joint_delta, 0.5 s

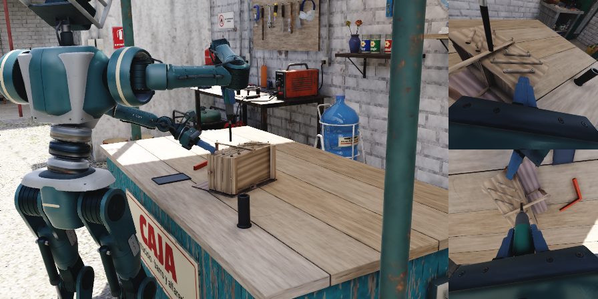R joints 84 58 -69 93 -102 102 -113, 509 -358 347, 13 -10 -99, 58 82 -1, 32. L joints 66 -12 -102 62 -94 12 -16, 422 -312 169, 12 -88 -47, -99 -13 -1, 0. Torso joints 467. Base. Camera -1197 -972 599, 91 34 -24, 35 -94 -3

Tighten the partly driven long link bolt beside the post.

R501500501500500501500468 L500499499499500501501500 B500500500
